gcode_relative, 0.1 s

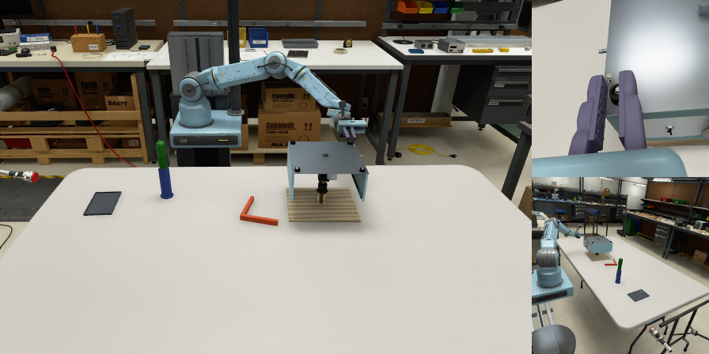R 540 612 219, 98 2 -18, 2 -100 0, 12. Base. Camera 1883 246 811, -87 4 -49, 4 100 1

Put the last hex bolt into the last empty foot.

G91 G1 X-2.1 Y-5.8 Z9.8 A0.0 B0.6 C-0.8 S12.1
